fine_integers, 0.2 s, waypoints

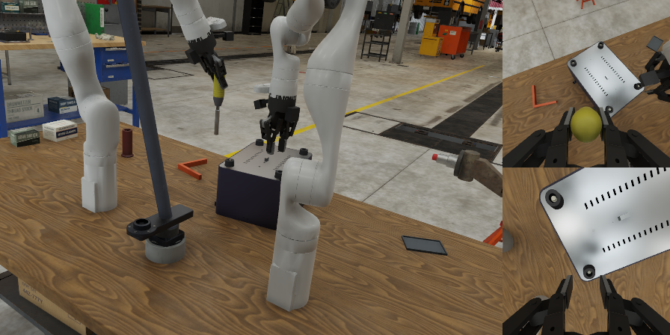R 327 -99 250, 1 1 -100, 98 -19 0, 40. L 325 122 395, 46 -20 -87, -40 -92 0, 34. Camera -730 -706 627, 79 51 -35, 57 -82 10
32702,-9898,24987,-24268,-19940,-117,4025,32452,12209,39538,28744,-6001,7690,3368

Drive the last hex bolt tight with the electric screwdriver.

34166,-14972,25587,-24294,-19931,-22,4025,30754,7685,38338,28686,-6025,7669,48
